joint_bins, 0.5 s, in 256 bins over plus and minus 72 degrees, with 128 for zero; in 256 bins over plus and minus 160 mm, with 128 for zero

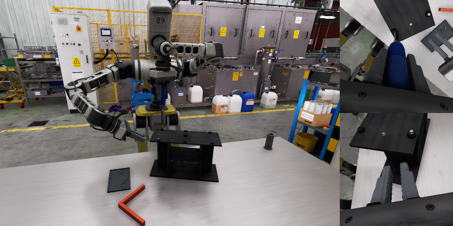R joints 65 52 -78 83 132 -63 96, 471 -147 194, -7 82 -56, 100 8 1, 14. L joints 111 7 -93 83 112 -91 106, 412 -39 363, -2 -2 -100, 51 -86 1, 29. Torso joints 452. Base. Camera 1197 -186 570, -92 21 -34, 22 97 1

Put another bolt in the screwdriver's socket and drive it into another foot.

144 111 103 107 82 123 144 33 128 128 128 129 128 128 129 1 129 128 128 128
